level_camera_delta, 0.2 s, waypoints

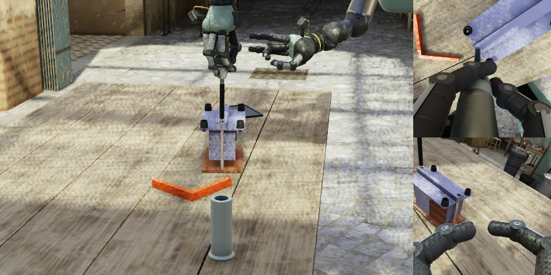R 172 346 1875, -86 23 -46, -52 -36 78, 12, tips 0 -16 129, 23 102 129, 0 14 131, -23 103 129. L 39 304 1579, 3 100 1, 66 -3 75, 24, tips 0 15 144, 23 6 143, 0 -26 148, -23 7 143. Camera 568, 0 29 96, 100 1 0

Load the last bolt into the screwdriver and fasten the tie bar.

R500500500500500500501t500500500i500500500m500501500r500501500 L500501500500500500485t500482491i500501500m500528489r500501499
